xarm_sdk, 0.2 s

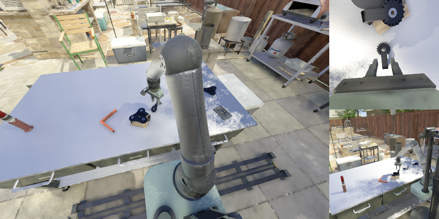R 530 73 75, 0 0 -100, 78 62 0, 36. Base. Head -13 52. Camera 6 133 651, 60 -14 -78, -23 -97 0
arm.set_servo_cartesian([530.0, 73.3, 75.0, 180.0, 0.0, 128.7])
arm.set_gripper_position(278)
base.move(0.0, 0.0, 0.0)
head.move(-13.4, 51.7)

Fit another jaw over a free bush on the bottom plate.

arm.set_servo_cartesian([528.9, 73.5, 67.6, 180.0, 0.0, 129.2])
base.move(0.0, 0.2, 0.0)
